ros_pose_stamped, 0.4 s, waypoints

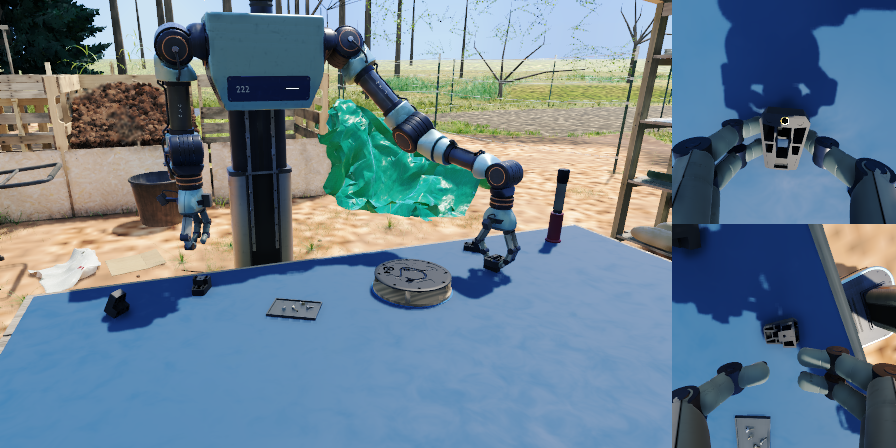R 340 -238 878, 0 0 -100, -92 39 0, 23, tips 0 -21 129, 12 19 130, -12 19 131. L 481 530 796, 0 0 -100, -92 -39 0, 31, tips 0 24 144, 12 -26 146, -12 -24 146. Base. Camera 1447 -263 1289, -90 31 -32, 33 94 0
right_pose: {position: {x: 0.3399, y: -0.2384, z: 0.8777}, orientation: {x: 0.551, y: -0.835, z: -0.002, w: 0.000}}
right_gripper: {position: 0.0226}
right_thumb: {thumb_x: 0.0000, thumb_y: -0.0207, thumb_z: 0.1291}
right_index: {index_x: 0.0115, index_y: 0.0191, index_z: 0.1305}
right_middle: {middle_x: -0.0115, middle_y: 0.0189, middle_z: 0.1306}
left_pose: {position: {x: 0.4813, y: 0.5304, z: 0.7960}, orientation: {x: -0.834, y: 0.552, z: -0.002, w: 0.002}}
left_gripper: {position: 0.0315}
left_thumb: {thumb_x: 0.0000, thumb_y: 0.0241, thumb_z: 0.1444}
left_index: {index_x: 0.0115, index_y: -0.0256, index_z: 0.1462}
left_middle: {middle_x: -0.0115, middle_y: -0.0235, middle_z: 0.1458}
base: {forward: 0.0000, left: 0.0000, turn_left: 0.000}

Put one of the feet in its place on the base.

right_pose: {position: {x: 0.3404, y: -0.2393, z: 0.8778}, orientation: {x: 0.562, y: -0.827, z: -0.002, w: 0.002}}
right_gripper: {position: 0.0227}
right_thumb: {thumb_x: 0.0000, thumb_y: -0.0206, thumb_z: 0.1291}
right_index: {index_x: 0.0115, index_y: 0.0192, index_z: 0.1305}
right_middle: {middle_x: -0.0115, middle_y: 0.0191, middle_z: 0.1306}
left_pose: {position: {x: 0.4881, y: 0.4858, z: 0.8265}, orientation: {x: -0.814, y: 0.581, z: 0.002, w: 0.001}}
left_gripper: {position: 0.0167}
left_thumb: {thumb_x: 0.0000, thumb_y: 0.0020, thumb_z: 0.1363}
left_index: {index_x: 0.0115, index_y: -0.0047, index_z: 0.1393}
left_middle: {middle_x: -0.0115, middle_y: -0.0072, middle_z: 0.1405}
base: {forward: 0.0000, left: 0.0002, turn_left: 0.000}
